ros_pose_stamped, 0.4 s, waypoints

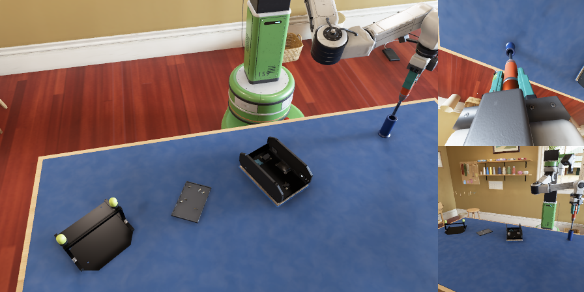R 706 266 1027, -1 0 -100, 57 -82 0, 30. Base. Camera 1539 -594 1819, -64 13 -75, 20 98 0
pose: {position: {x: 0.7063, y: 0.2659, z: 1.0270}, orientation: {x: -0.953, y: -0.301, z: 0.003, w: 0.000}}
gripper: {position: 0.0303}
base: {forward: 0.0000, left: 0.0000, turn_left: 0.000}

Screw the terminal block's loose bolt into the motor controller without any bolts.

pose: {position: {x: 0.7296, y: 0.2005, z: 1.0733}, orientation: {x: -0.972, y: -0.236, z: 0.000, w: -0.001}}
gripper: {position: 0.0000}
